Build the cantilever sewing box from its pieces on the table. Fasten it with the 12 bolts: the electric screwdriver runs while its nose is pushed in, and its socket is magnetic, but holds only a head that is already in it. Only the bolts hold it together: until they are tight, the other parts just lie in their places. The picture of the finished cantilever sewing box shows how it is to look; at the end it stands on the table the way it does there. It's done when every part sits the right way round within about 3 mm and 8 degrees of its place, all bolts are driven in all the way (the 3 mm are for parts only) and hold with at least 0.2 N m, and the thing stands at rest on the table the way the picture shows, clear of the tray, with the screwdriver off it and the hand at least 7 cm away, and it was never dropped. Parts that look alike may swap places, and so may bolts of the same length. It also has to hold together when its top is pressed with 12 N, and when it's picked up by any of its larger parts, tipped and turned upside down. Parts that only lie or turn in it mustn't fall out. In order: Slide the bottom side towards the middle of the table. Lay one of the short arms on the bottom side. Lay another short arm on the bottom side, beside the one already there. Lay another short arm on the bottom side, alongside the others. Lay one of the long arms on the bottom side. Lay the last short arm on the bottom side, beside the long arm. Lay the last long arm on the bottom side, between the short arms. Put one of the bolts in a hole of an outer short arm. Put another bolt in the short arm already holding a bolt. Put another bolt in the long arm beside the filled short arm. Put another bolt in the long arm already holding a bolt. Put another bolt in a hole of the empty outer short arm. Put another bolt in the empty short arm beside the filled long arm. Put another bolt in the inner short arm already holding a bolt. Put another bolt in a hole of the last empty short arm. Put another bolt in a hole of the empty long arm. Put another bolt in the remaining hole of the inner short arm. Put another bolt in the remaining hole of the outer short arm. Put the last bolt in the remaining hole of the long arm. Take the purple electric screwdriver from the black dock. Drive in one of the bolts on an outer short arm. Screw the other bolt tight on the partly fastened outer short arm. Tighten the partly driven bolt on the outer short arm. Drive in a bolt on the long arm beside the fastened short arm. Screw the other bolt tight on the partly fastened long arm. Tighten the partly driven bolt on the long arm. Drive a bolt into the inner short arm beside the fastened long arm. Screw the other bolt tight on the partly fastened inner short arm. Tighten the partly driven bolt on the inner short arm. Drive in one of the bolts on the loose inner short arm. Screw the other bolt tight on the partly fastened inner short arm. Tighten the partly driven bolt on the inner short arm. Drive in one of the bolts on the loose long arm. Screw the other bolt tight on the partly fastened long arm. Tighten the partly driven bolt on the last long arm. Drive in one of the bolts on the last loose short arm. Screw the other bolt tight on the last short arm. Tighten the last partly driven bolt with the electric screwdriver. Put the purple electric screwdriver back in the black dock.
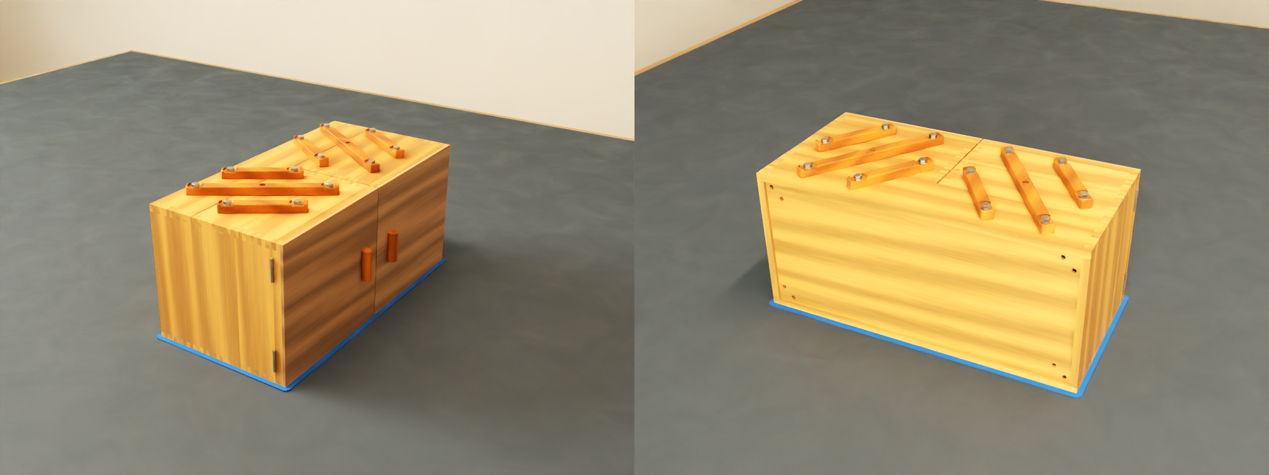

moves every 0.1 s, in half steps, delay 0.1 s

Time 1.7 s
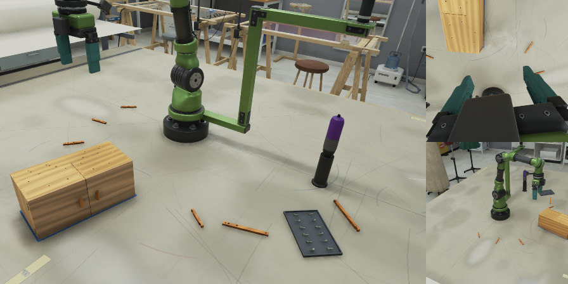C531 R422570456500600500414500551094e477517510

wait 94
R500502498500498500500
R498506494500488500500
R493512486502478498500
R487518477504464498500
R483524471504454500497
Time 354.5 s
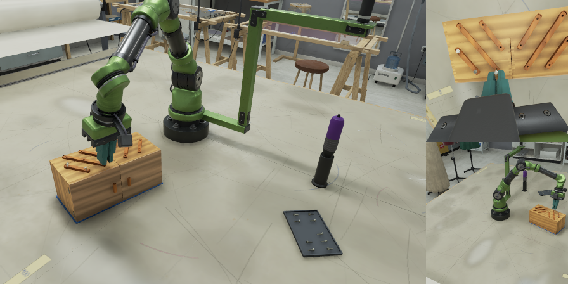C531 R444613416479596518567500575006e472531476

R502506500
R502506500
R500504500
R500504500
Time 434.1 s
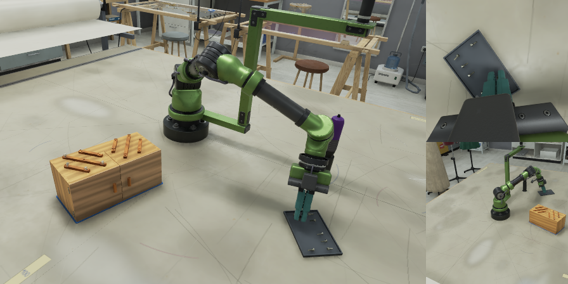C531 R567641403491593463403500525006e506558453

R506498498500438500500
R506498500500436500500
R506498502500436500500
R506500502500438500500
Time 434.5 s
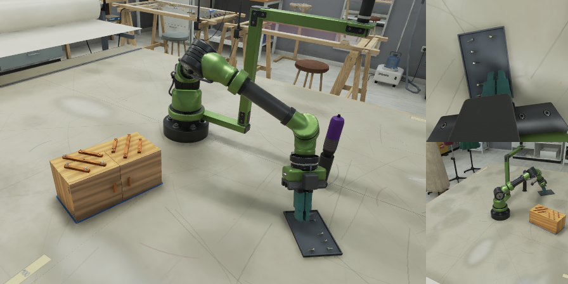C531 R568641403508593463402500478006e497558452

R504500504500438500500e457518488
R504500504500438500500
R504500504500436500500
R504500504500436500500
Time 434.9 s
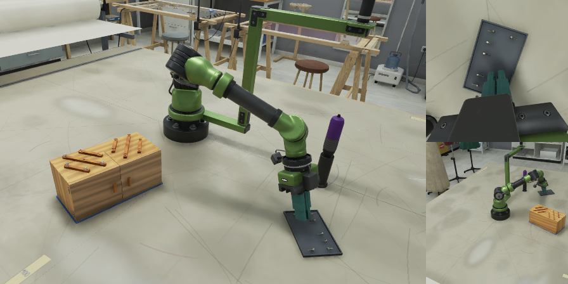C531 R569641404524593471422500437006e488561449

R504500504500438500500
R504502506500440500500e481538487
R502508506500444500500
R500516504500458500500
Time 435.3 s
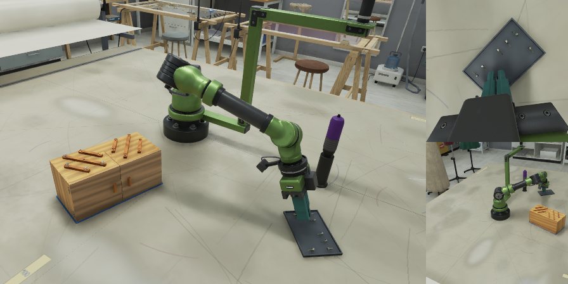C531 R570641405534593484458500409006e483567447

R498520502500476500500
R498516500500490500500
R500510498
R500506500
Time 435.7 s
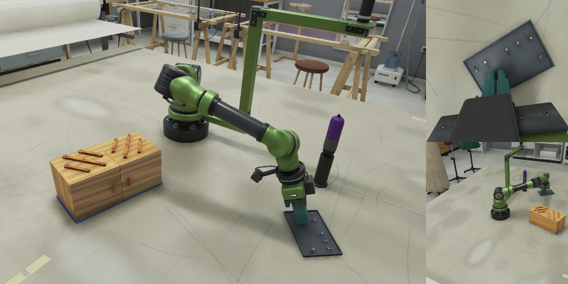C531 R570644405537592492478500402006e482572445

R500504502
R500504500
hold
R500502500
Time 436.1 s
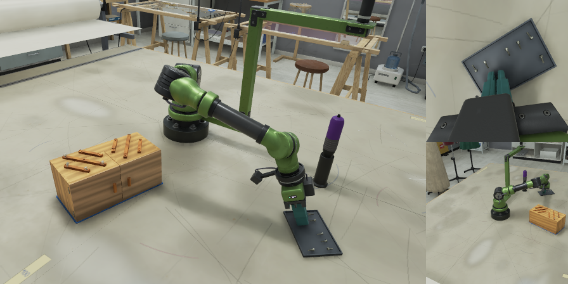C531 R570645405537592492478500402006e482572445

R500502500500498500506
hold
hold
hold
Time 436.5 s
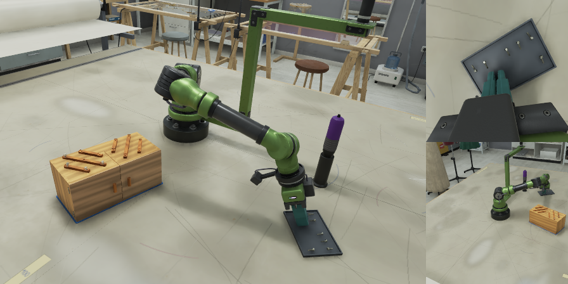C531 R570645405537592492479500402008e482573445

hold
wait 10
R500498500500502502504
R500486500500506504500
R502472500502514506500
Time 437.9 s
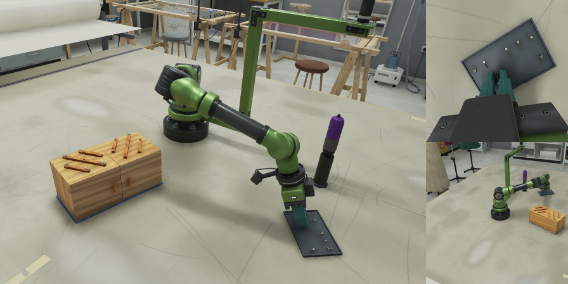C531 R570645405536593492478500403012e483572445

R500470504505530514500
R498478508507544520500
R498490508507544520500e543476510
R498498506509538516500
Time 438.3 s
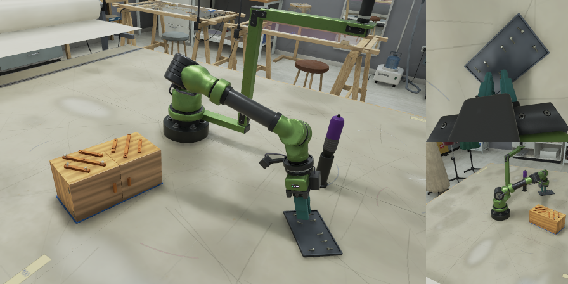C531 R570640406524596488455500411016e488565447

R500500504509534514500
R500500502509532512500
R500500504509532512500
R500500504511532511500
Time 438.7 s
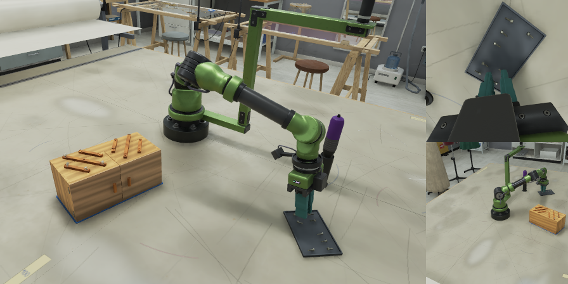C531 R570640407512599490434500425016e496564449

R502500504510530509500
R502500502510530509504
R502500502512530509500
R502500502512532507500
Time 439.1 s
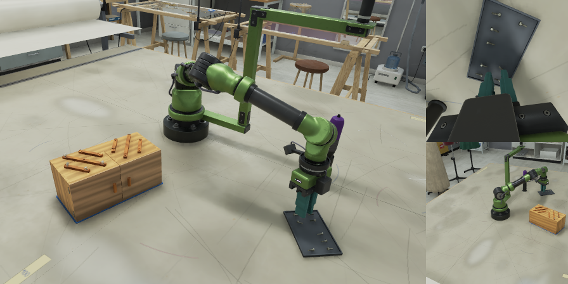C531 R570640408503600497419500442016e503565450

R500502502512532507500
R500502502512530507500
R502502502514530505500
R502500502514532505500
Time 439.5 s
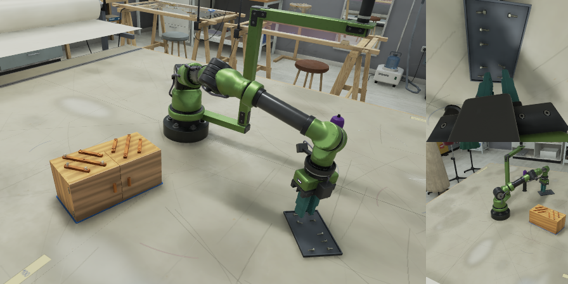C531 R570640408498600507407500462020e510568450

R502498502514532505500
R502500502514530503500
R500500500514530501503
R498500500514532501500
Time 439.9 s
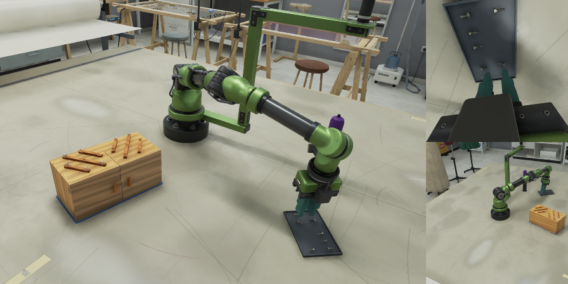C531 R571640409498598518401501485020e515573451

R500500500514532501500
R502500500514530501500
R502500500516530499503
R502500500516532497497
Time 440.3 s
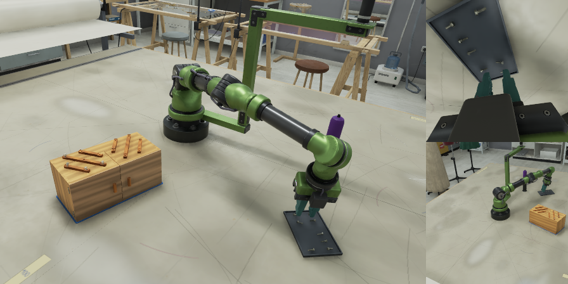C531 R571640408502596529400500508023e518578451

R502500500514532497500
R502500498514530497500
R502500498514530495500
R502502500514532495500
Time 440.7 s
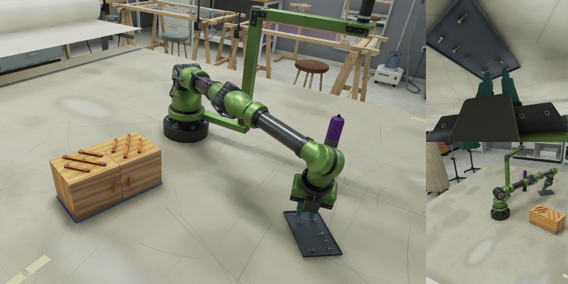C531 R571640408512592537405500531020e519583450

R500500496514532493500
R500500496514530493500
R498500496512530493504e449500483
R500502498512532491500
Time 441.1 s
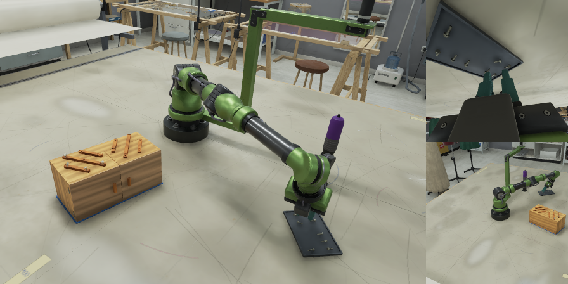C531 R571640408526587542414500552020e514584448

R500500498511532489500
R500500498511532489500
R500500498511532489504
R500500498509530490500
